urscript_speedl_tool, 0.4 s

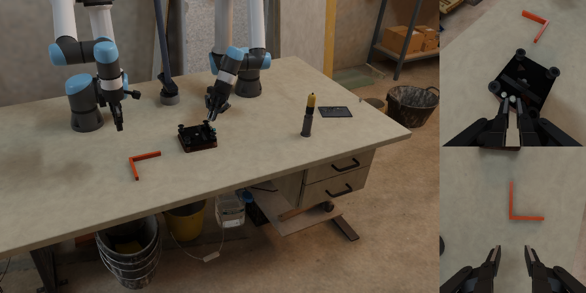R -371 754 1193, 0 100 0, 40 0 -91, 40. L -23 841 1396, -34 83 -43, -81 -3 59, 11. Camera 1715, 1 59 81, 100 -1 0

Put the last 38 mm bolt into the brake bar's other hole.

speedl(in_tool([0.000, 0.000, 0.000, 0.00, 0.00, 0.00]), a=5) # right
rq_move(136) # right
speedl(in_tool([-0.004, 0.000, 0.005, 0.00, 0.00, 0.00]), a=5) # left
rq_move(255) # left
